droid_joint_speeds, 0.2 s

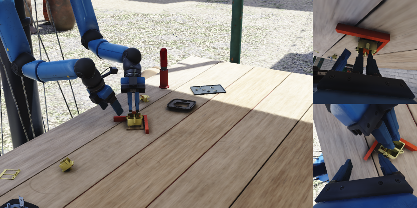R joints 0 11 92 30 -96 106, 525 -105 60, 9 49 -87, 98 -18 0, 79. L joints -20 17 78 28 -59 -39, 607 -73 66, 40 -58 -71, 80 59 -2, 15. Torso joints 662. Base. Camera 1517 -1319 740, -50 77 -39, 84 54 -2

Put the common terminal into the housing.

[0.00, 0.00, 0.00, 0.00, 0.00, 0.00, 0.16, 0.01, 0.01, -0.02, 0.01, 0.00, -0.02, 1.00, 0.000, 0.000, 0.000, 0.00]
